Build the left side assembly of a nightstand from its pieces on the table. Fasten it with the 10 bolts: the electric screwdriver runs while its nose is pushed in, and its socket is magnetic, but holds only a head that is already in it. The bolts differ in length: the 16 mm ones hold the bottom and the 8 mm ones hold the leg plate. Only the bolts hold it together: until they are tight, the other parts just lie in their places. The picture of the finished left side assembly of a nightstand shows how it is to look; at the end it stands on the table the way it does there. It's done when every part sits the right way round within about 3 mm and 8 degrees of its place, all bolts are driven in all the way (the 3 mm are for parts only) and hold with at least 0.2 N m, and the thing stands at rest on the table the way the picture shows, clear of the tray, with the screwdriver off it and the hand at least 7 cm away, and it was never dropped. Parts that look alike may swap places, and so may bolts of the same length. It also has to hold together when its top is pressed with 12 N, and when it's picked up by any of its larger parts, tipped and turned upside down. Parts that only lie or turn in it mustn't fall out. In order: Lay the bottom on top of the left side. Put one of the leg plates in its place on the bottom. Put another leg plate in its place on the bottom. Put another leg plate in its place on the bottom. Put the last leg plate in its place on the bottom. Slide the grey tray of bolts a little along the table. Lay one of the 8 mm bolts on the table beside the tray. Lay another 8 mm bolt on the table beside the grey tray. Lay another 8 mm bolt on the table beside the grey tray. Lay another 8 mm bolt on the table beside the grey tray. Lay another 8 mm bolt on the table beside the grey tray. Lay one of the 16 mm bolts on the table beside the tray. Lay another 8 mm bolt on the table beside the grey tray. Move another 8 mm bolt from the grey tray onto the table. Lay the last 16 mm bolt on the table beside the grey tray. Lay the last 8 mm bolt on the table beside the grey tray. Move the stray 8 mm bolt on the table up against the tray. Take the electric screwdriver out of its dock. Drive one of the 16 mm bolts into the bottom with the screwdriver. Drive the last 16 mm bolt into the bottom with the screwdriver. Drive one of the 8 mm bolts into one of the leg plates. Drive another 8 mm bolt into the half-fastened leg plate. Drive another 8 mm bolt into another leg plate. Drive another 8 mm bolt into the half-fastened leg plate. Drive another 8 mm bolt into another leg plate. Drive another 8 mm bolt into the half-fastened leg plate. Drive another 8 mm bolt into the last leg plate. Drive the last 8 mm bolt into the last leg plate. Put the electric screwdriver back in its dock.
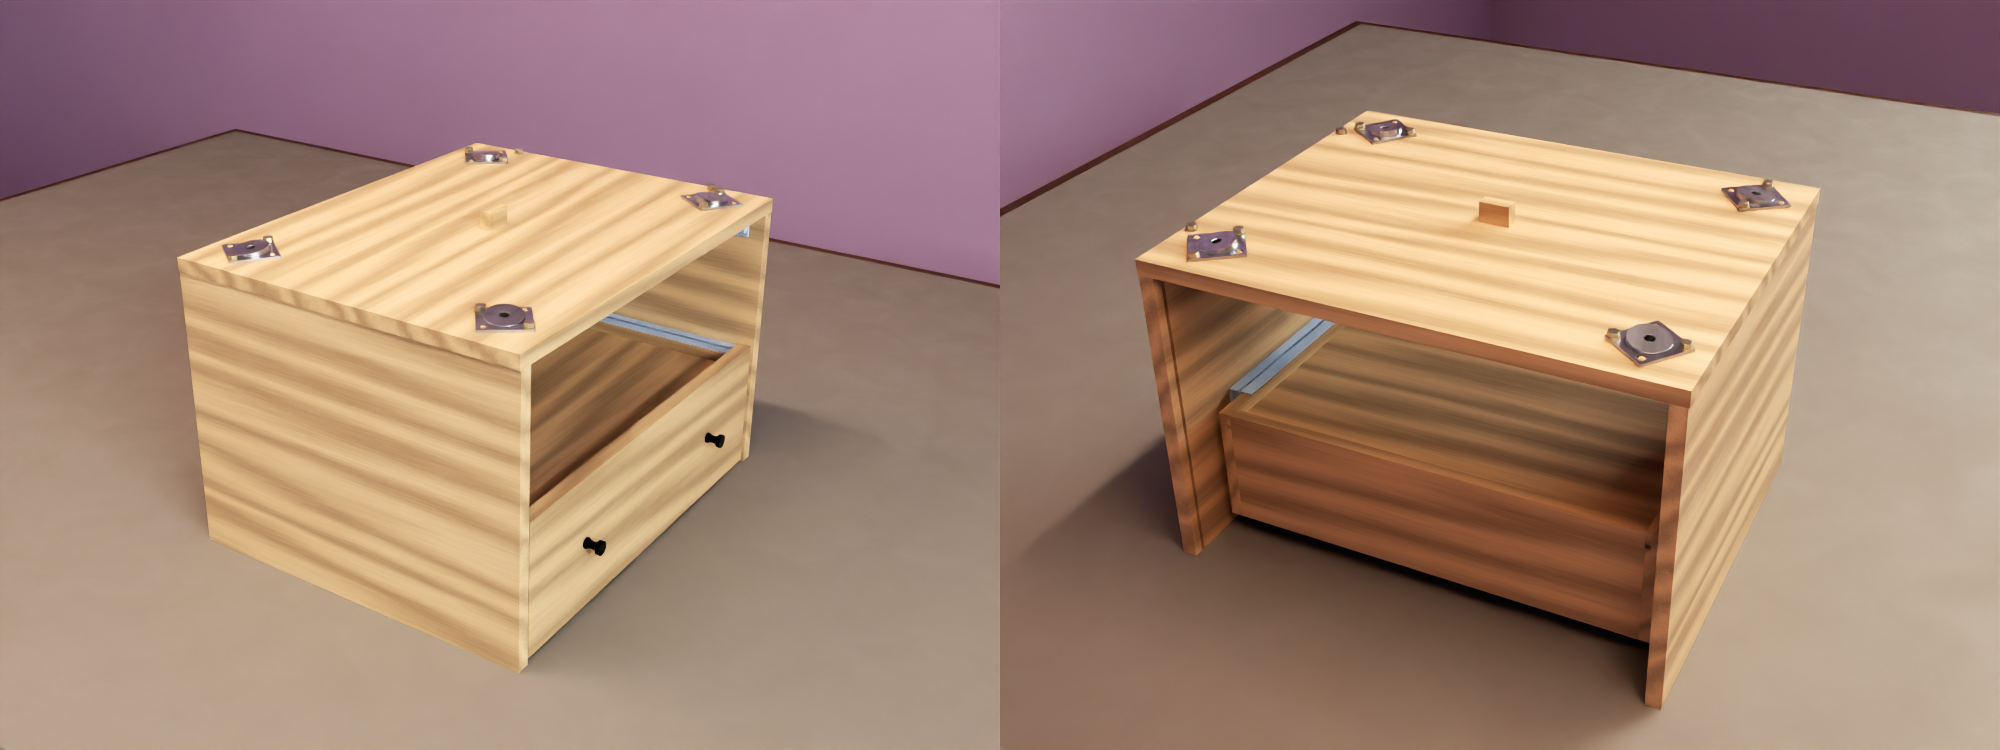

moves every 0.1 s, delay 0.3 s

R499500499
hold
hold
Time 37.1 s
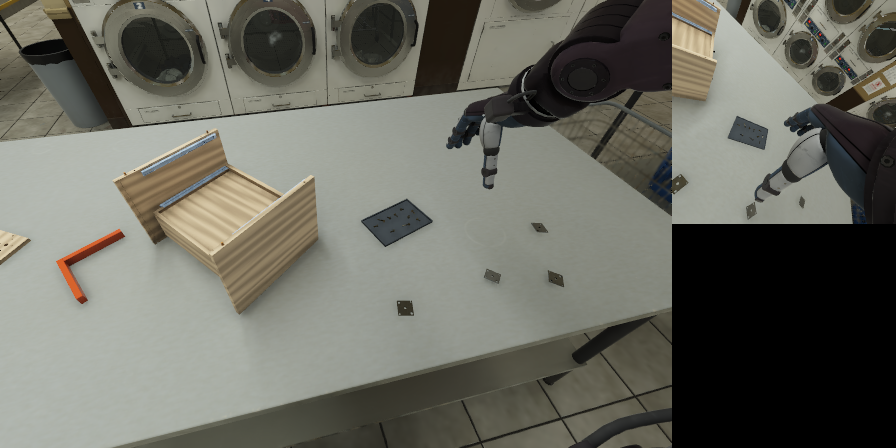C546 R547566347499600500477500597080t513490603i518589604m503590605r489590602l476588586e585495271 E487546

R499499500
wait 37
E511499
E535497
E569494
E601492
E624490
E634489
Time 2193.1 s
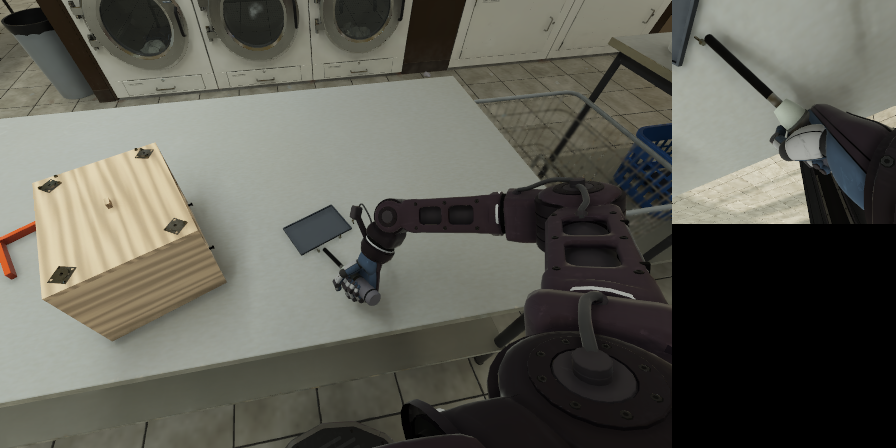C551 R498644323419530450537593495000t529553586i516530559m505529559r492525555l482525553e575574314 E474551

R501503497506492492500
R500504498
R500504499501499498500
R500502499r499510491
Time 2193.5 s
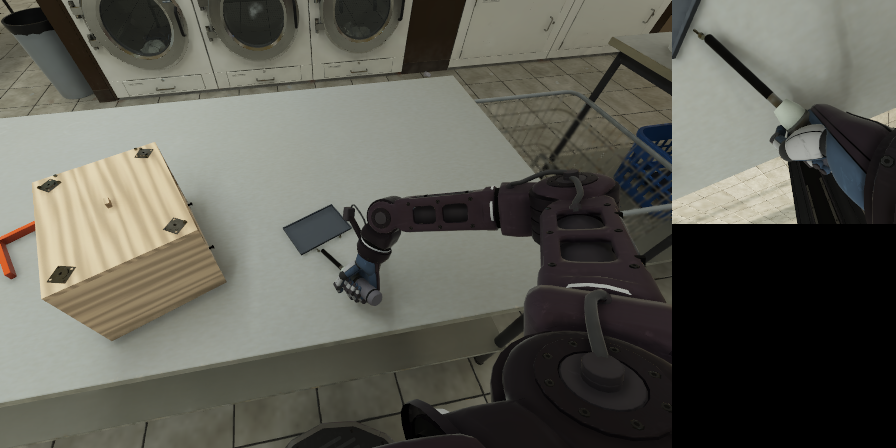C551 R499645322427541445546589506000t529553586i516530559m505529559r492525555l482525553e573572316 E474551

hold
Rl500509486
hold
hold
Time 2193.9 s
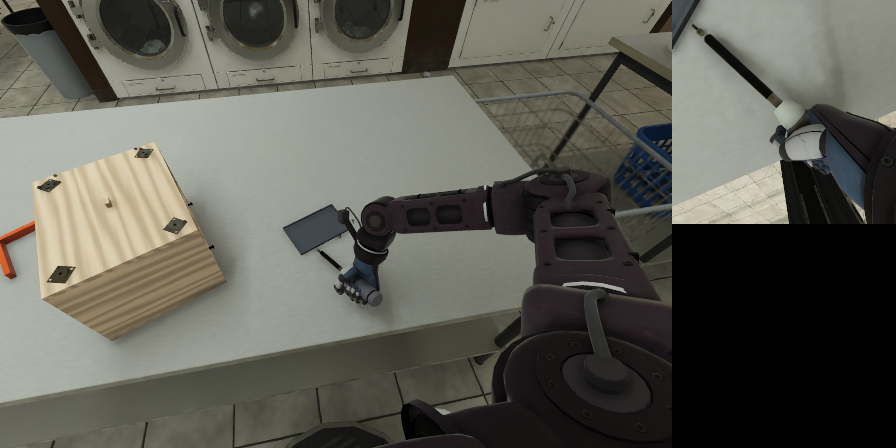C551 R499647322431545443549587509000t529553586i516530559m505529559r492526555l482525553e571573317 E474551

Ri502509487
R500500500
R500501500r500510490
R500502499i501509487
R500502499
R499502499
R500499499
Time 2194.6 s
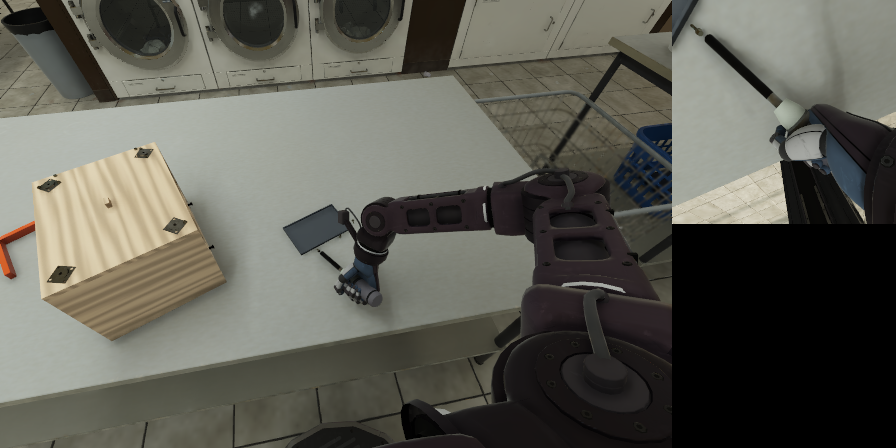C551 R500648322431545443549587509000t530553586i517530559m505529559r493526555l482525553e571573317 E474551

Rr499510490
hold
hold
hold
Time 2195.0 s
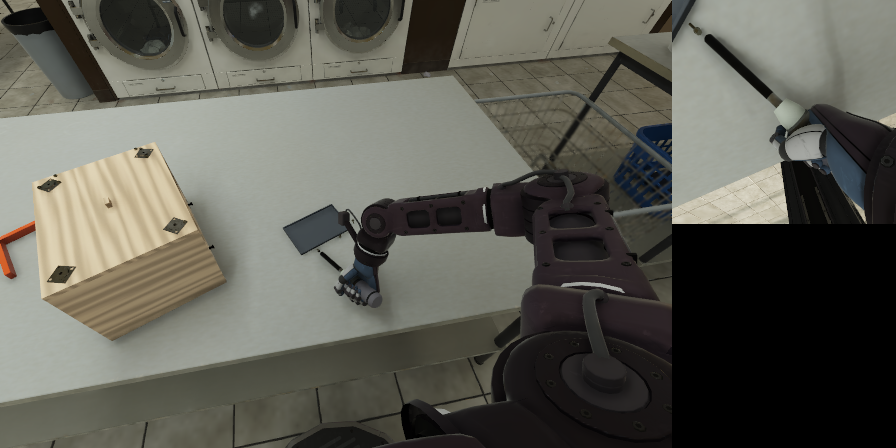C551 R500648322431545444549587510000t530553586i517530559m505529559r493526555l482525553e571573317 E474551

Rr498510490
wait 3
Rl501509486
hold
R498499500
R496499501500500500500
R495499502
R496499502l500509486
R498500501r499510491
R498500501
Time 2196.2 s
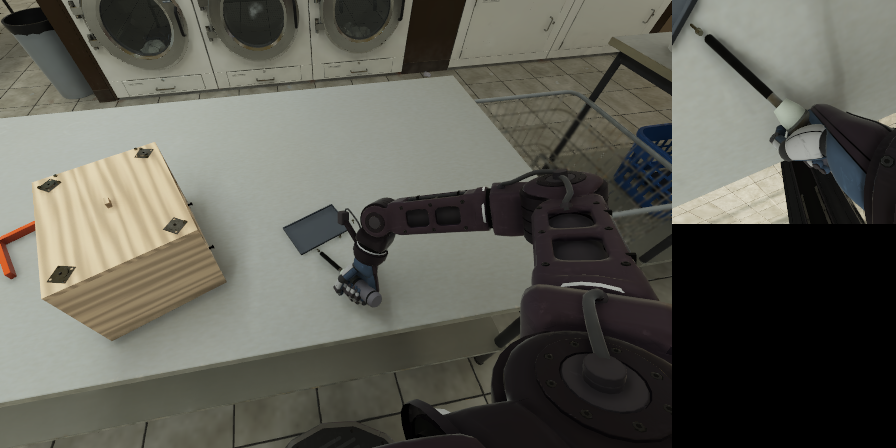C551 R499648322431545443549587509000t530553586i517530559m505529559r492525555l482525553e570573317 E474551

R498500501
R498499502
hold
R499499501i500509487
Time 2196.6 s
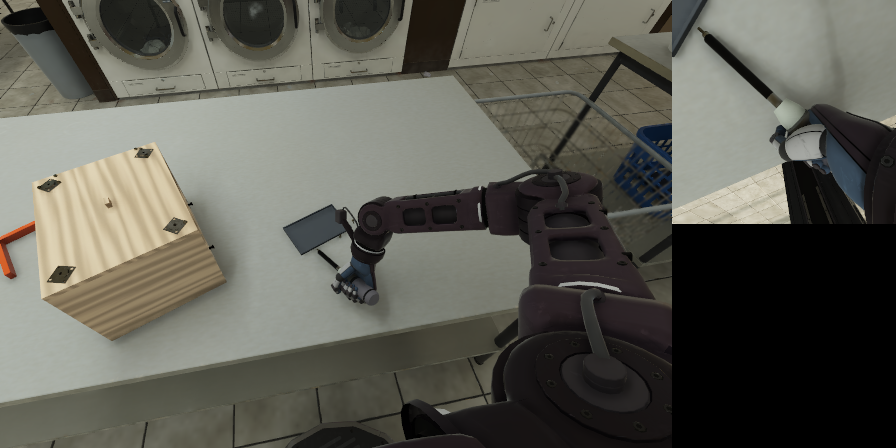C551 R498648323431545443549587509000t530553586i517530559m505529559r492526555l482525553e569574318 E474551

R498499501
R498499501
R498499501i501509487m500510492
Rl499508487
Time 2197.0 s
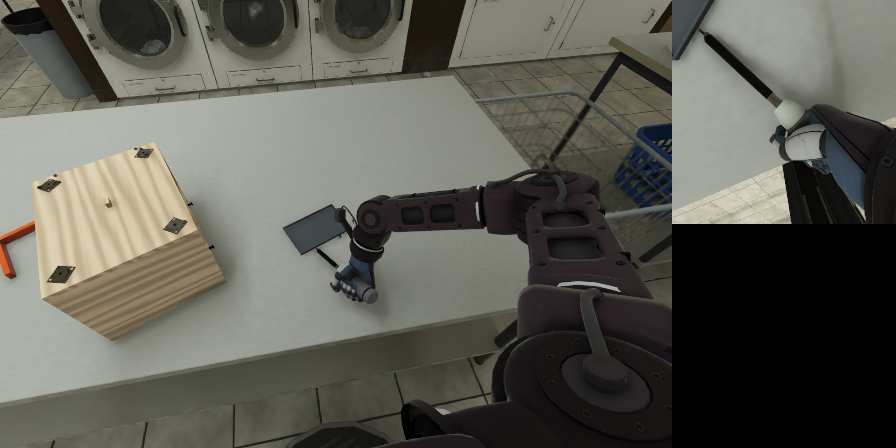C551 R498648324431545443549587509000t530553586i517530559m505529559r492526555l482525553e569574318 E474551

hold
hold
hold
hold
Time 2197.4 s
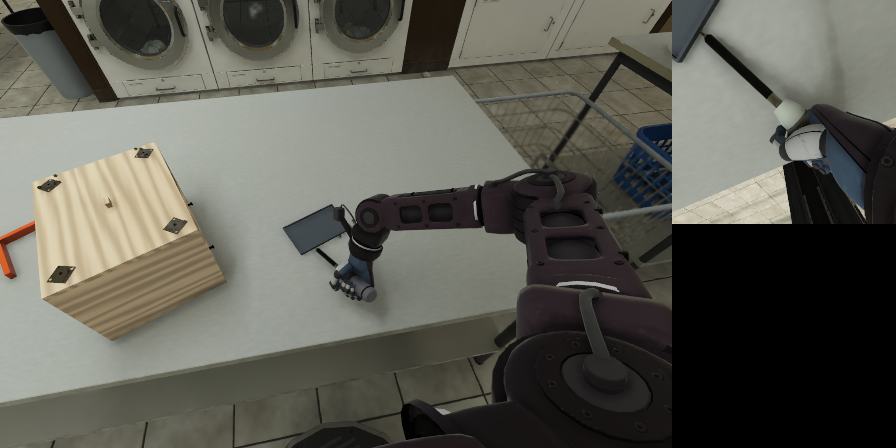C551 R497648325431545443549587509000t529553586i516530559m505529559r492526555l482525553e568574318 E474551

hold
Rr499510490
Rm499509491
R499499500498501503500l501509486
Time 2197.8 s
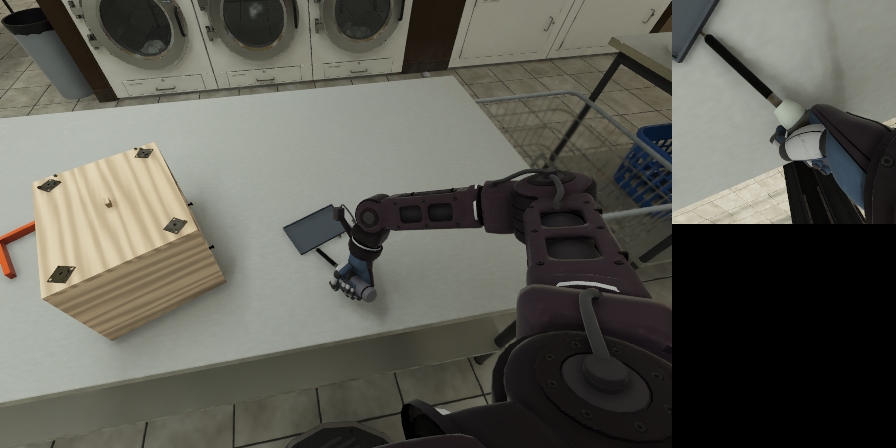C551 R497648325431545444549587509000t529553586i516530559m505529559r492526555l481525553e568574318 E474551

R499497500496502506500
R499496500494504508500m500509491
R498496500494504509500
R498496500494504509500
